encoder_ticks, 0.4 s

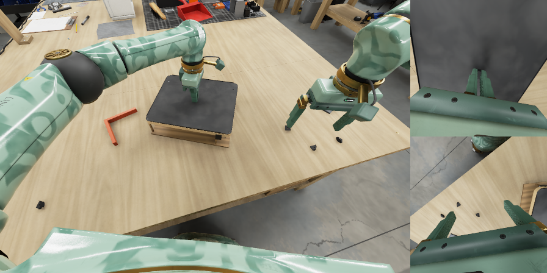R joints 107 57 -92 118 -122 111 -156, 448 -253 952, 0 0 -100, 0 100 0, 110. L joints 93 11 -88 56 116 -104 -18, 617 86 857, -1 0 -100, -99 11 1, 7. Torso joints 258. Base. Camera 170 6 1279, 54 5 -84, 9 -100 0
3260,2701,1004,3391,657,3313,278,110,3103,2169,1043,2685,3373,867,1841,7,258,0,0,2048

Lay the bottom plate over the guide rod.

3260,2701,1004,3390,657,3314,278,110,3101,2171,1043,2682,3378,863,1837,0,258,0,0,2048
